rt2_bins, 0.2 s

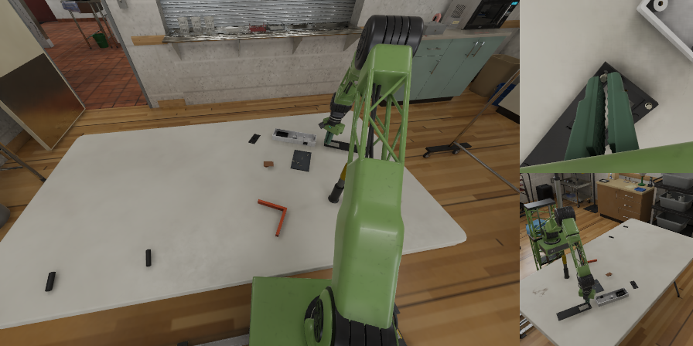R 911 -157 22, -13 7 -99, 78 63 -6, 6. Base. Head 2 48. Camera 19 197 747, 67 2 -74, 3 -100 0

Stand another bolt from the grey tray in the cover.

0 128 128 126 128 128 128 255 128 128 128 128 128
